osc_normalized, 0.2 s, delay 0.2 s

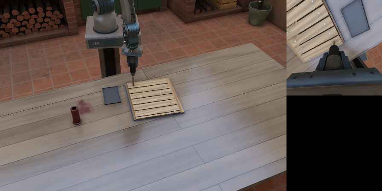R 405 144 173, 0 0 -100, -30 -95 0, 34. Base. Camera 1711 56 1097, -74 8 -66, 12 99 0

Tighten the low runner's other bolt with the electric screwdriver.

[0.001, 0.001, 0.038, 0.000, 0.000, 0.000, 0.56, 0.000, 0.000, 0.000]
